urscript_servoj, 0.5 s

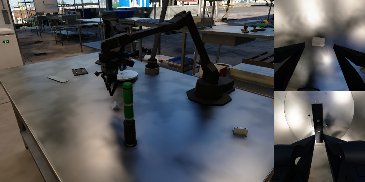R joints 69 32 69 -3 78 35, 252 0 90, 5 0 -100, -56 83 -3, 17. L joints 28 29 74 0 78 7, 491 242 91, -1 0 -100, -36 -93 1, 64. Camera 915 945 438, -58 -71 -40, -77 64 -3
servoj([1.2032, 0.5602, 1.2005, -0.0506, 1.3648, 0.6168]) # right
rq_move(190) # right
servoj([0.4828, 0.5046, 1.2919, 0.0085, 1.3533, 0.1154]) # left
rq_move(10) # left

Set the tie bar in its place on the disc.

servoj([1.1899, 0.5728, 1.2316, 0.0036, 1.3399, 0.6084]) # right
rq_move(229) # right
servoj([0.4828, 0.5048, 1.2915, 0.0072, 1.3525, 0.1154]) # left
